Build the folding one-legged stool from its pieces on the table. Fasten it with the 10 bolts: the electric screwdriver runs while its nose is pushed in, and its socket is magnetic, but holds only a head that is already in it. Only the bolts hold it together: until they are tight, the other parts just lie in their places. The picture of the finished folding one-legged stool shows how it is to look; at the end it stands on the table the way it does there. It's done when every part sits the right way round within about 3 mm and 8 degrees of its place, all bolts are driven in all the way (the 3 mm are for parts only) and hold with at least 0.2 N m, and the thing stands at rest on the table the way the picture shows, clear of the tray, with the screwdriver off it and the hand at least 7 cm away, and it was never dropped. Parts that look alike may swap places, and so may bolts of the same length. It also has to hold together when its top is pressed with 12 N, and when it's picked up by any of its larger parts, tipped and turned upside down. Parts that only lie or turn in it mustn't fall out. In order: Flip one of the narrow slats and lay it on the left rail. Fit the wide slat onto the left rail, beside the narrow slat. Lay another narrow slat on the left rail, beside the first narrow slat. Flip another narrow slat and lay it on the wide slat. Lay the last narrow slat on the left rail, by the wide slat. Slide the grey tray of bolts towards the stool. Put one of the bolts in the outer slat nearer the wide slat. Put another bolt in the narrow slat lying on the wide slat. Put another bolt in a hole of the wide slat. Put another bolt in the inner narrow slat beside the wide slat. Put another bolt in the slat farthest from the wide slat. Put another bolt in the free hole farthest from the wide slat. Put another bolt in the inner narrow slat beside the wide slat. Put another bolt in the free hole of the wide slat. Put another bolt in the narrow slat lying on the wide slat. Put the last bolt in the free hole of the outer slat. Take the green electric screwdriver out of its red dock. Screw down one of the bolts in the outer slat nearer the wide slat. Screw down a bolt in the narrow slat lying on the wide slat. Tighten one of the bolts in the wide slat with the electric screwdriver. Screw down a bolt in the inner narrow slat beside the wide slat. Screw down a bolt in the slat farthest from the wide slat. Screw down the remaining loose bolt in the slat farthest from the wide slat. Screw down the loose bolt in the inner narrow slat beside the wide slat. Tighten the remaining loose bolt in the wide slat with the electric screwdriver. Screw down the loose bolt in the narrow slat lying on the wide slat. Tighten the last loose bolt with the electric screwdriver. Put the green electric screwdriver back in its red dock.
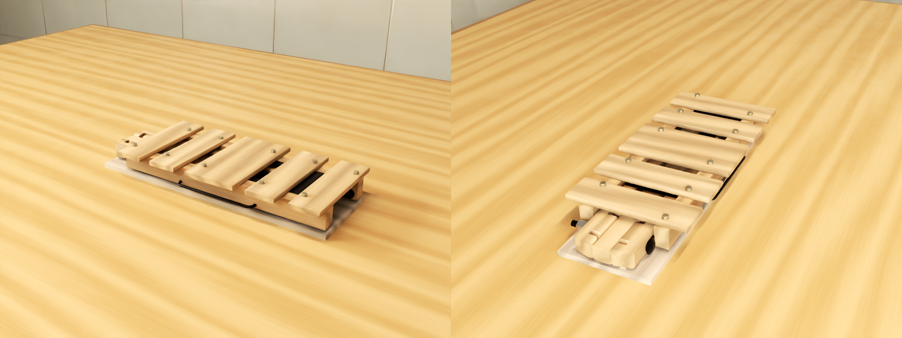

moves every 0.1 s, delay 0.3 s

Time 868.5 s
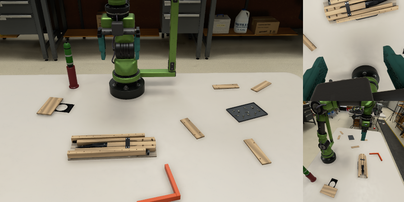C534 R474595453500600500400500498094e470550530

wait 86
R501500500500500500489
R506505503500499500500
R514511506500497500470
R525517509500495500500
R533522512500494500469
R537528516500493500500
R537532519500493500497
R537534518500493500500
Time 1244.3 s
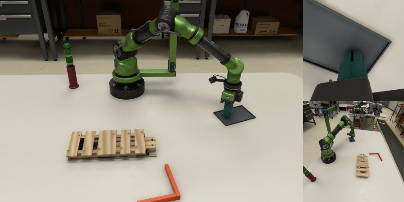C534 R579678489501600500449500414003e513580499

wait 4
R499507501500500501518
Re500505495
hold
hold
hold
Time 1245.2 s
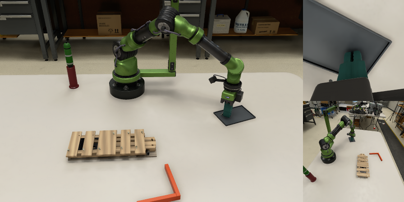C534 R579678489500600499449500414003e513580499

R499506502
hold
hold
hold
hold
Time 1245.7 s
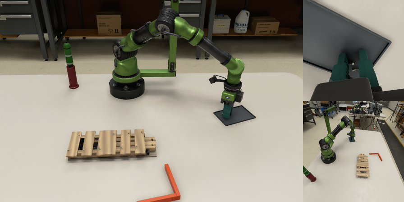C534 R579679489500600499449499414020e513581497

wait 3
R499503501
R500496502
R501490501
R504487499
R504490497
R503494498
R501497499
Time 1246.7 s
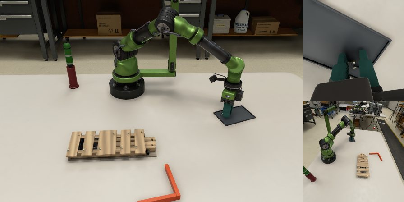C534 R579677489500600500449500414021e512580498

hold
hold
hold
hold
hold
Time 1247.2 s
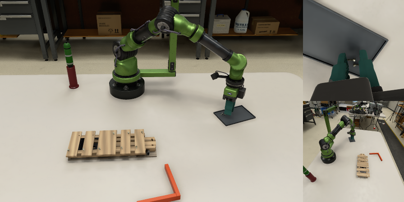C534 R580674488500600500449500414021e512579499

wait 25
R498505500500502500500
R496510501500505500500
R495512501500505500500
R497509501
R498508501
R500507501
R500506501
R499506501501500500497
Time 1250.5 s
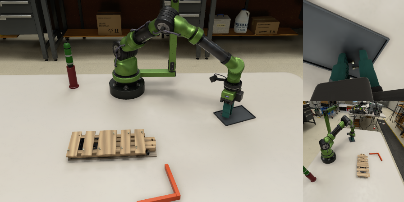C534 R578678489500600500444500417021e513580498

hold
hold
R498505500499500501497
hold
R498505499500500501497
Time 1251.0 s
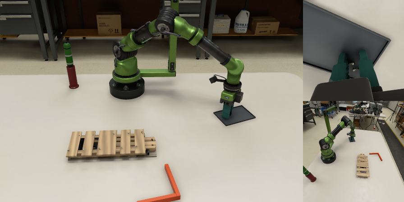C534 R579679489501600500444501417018e513580498

hold
R498505499500500500497
hold
R497505498499501501497
hold
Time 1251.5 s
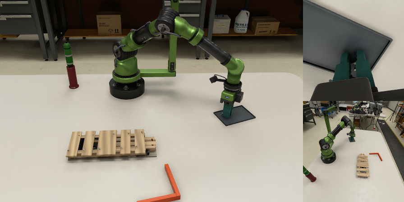C534 R579679489500600501444501417013e513581498

R498506499
hold
R498506499500499500497
hold
hold
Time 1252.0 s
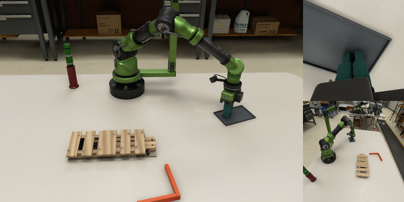C534 R579679489500600500444500417007e513580498

hold
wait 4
R499507501500500501518
hold
hold
hold
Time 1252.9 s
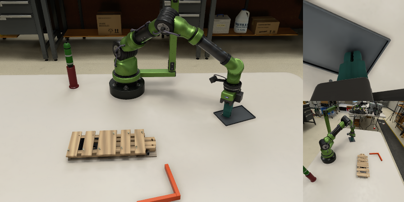C534 R578678489501600500444500417003e512580498

hold
R499506502
hold
hold
hold
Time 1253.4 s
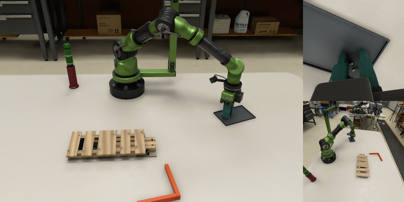C534 R578679489500600500444500417020e513580498

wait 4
R499504502
R500497502
R501491501
R504487498
R504489497
R503493498
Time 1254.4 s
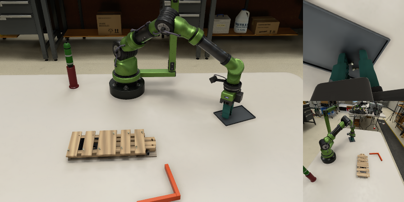C534 R578678489500600500444500417021e513580498

R502496499
hold
hold
hold
hold
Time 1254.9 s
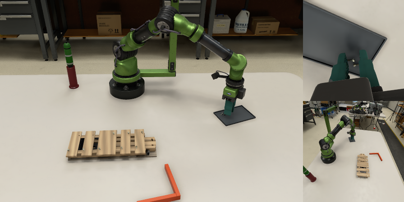C534 R580674488500600500444500417021e512579499

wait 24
R498503500500502500500
R495510502500505500500
R495513503500505500500
R497511502500503500500
R498508501
R499507501
R500506501
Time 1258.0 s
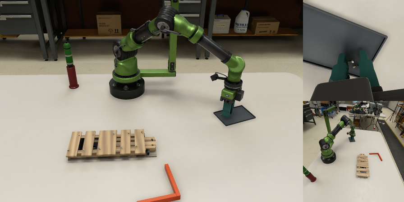C534 R578677489500600500440500420021e513579499

R500506501500500500497
hold
R499506501500500500497
hold
hold
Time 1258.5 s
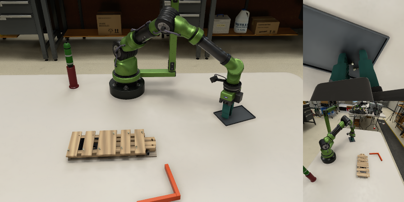C534 R578679489500600500440500420020e513580498

R498506500500500501497
hold
R498506499500500501497
hold
R497506499499500501497
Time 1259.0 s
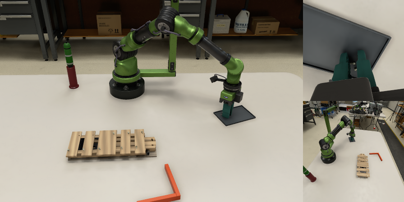C534 R579679489501600500440501420015e513580498

hold
R497506499499500501497
hold
hold
hold
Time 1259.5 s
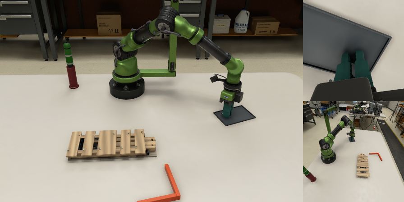C534 R579679489501600500440500420010e513580498

R498506499500500501497
hold
R499507500500500500500
hold
hold
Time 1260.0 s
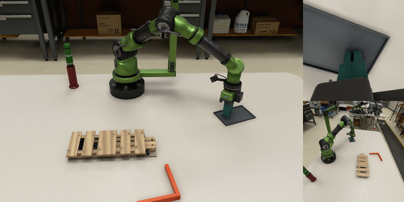C534 R578678489500600500439500420003e513580499

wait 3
R499507500500500500518
hold
hold
R499507502
hold
hold
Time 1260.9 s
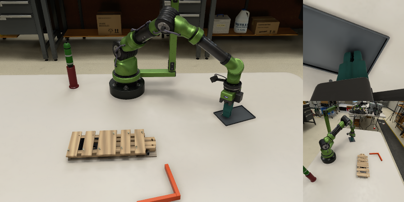C534 R578678489500600500439500420010e513580498

hold
hold
hold
hold
hold
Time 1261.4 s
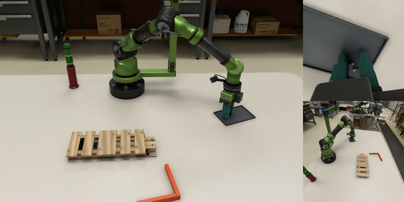C534 R578679489501600500439500420020e513580498

R499505502
R499498502
R500491502
R503487499
R504488498
R503493499
R502497500
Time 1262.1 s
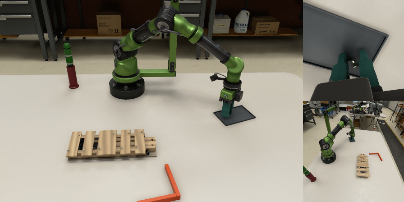C534 R578676489500600500439500420021e512579499

hold
hold
hold
hold
hold
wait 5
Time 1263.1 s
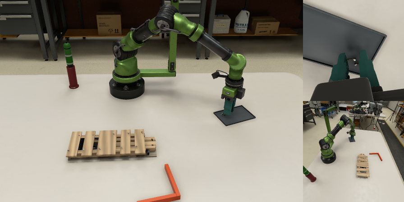C534 R579674489500600500439500420021e512578500

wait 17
R498503500500502500500
R496509501500505500500
R496511501500506500500
R497509501
R499507500
R499506499
R499505499
hold
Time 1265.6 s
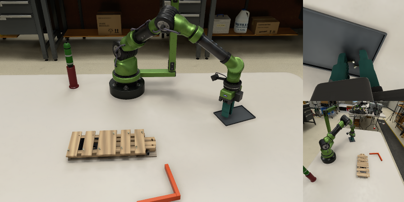C534 R578678489500600500435500424021e513579499

hold
R499503500500500500497
hold
R499503499500500501497
R499503499500500501497
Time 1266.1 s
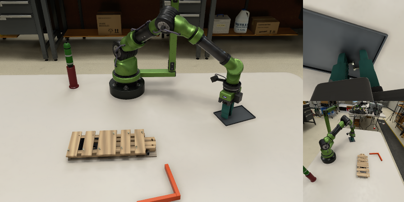C534 R578679489501600500435500424021e513579499

R499503499499500500497
R499503499499500500497
hold
R498503499500500501497
hold
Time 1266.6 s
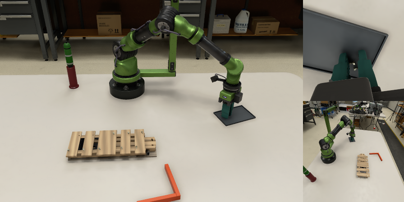C534 R578679489501600500434501424016e513580499

R499503499500500500497
hold
R499503499499500500497
hold
hold
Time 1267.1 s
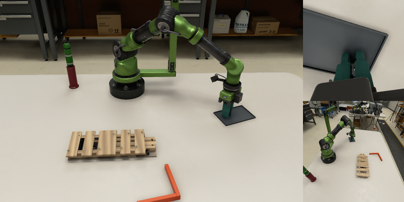C534 R578679489501600501434501425010e513580499

R499504500500500501497
hold
hold
hold
hold
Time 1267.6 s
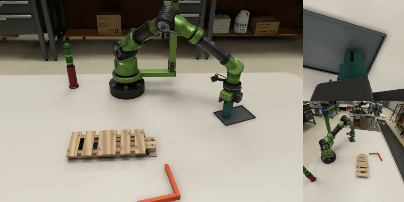C534 R578678489500600500434500425003e513579499

hold
hold
R499504501500500500518
hold
hold
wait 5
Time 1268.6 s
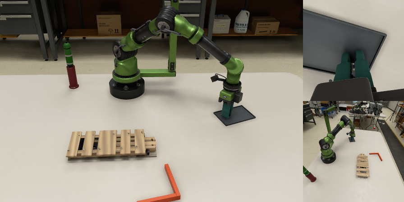C534 R578679489500600500434500425018e513579499

hold
hold
hold
hold
hold
R500502500
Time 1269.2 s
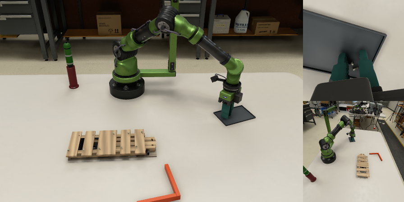C534 R578679489500600500434500425020e513579499

R500496500
R501490500
R502487499
R503489498
R503493498
R502496499
R501499500
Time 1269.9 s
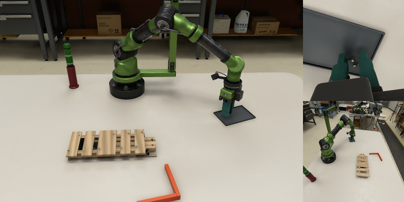C534 R578675489500600500434500425021e512578500

hold
hold
hold
hold
hold
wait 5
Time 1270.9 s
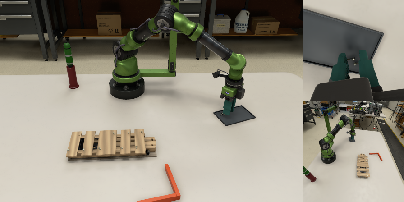C534 R579674488500600500434500425021e512578500

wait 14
R499504501
R497511503
R497513503
R498511502
R499508500
R499507499
R500505499
R499505499500499500497
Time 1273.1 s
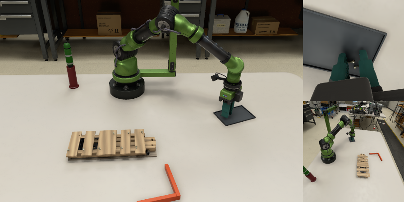C534 R578678489500600500434500425021e513579499

hold
hold
hold
hold
R498505499499500501497
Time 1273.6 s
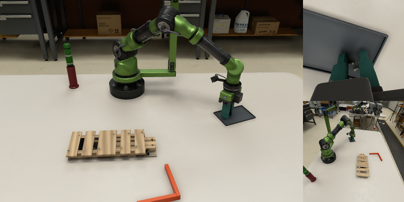C534 R578679489501600500435501424021e513580499

hold
R498505499500500501497
hold
R498505499499500500497
hold
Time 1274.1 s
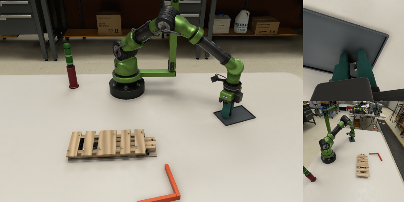C534 R578679489501600500435500424016e513580499

R498505498500500501497
hold
hold
hold
R498505499499501500497
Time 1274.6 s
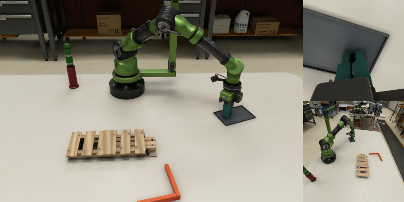C534 R578679489501600500435501424009e513580499

hold
R498506500
hold
hold
hold
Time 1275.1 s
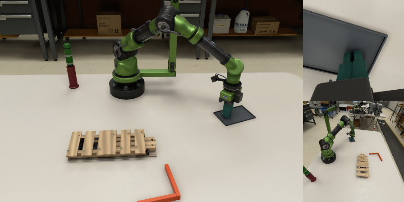C534 R578678489501600500434501425004e513579499

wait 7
R498506500500500501517
hold
hold
hold
hold
R500506502
hold
hold
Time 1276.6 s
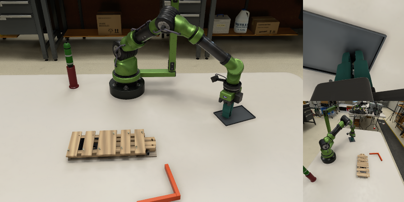C534 R578678488500600500434500425016e513579499

hold
hold
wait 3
R500501502
R500494502
R501488501
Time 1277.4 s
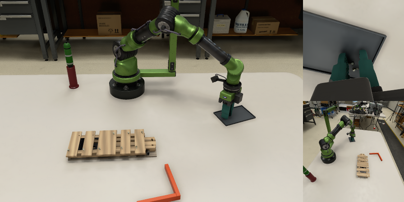C534 R578679488500600500434500425020e513580499

R504486499
R505490498e498500498
R503495499
hold
R500499500
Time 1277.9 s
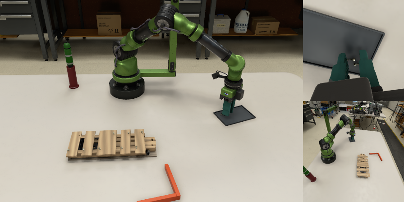C534 R579674489500600500434500425021e512578500

hold
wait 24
R500501500
R497507501500503500500
R495513501500506500500
R496512501500505500500
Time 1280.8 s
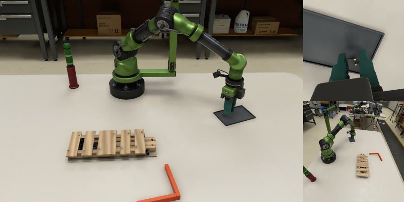C534 R579673488500600500434500425021e512578499

R498509500
R499507500500501500500
R499507500
hold
R499505500500500500497
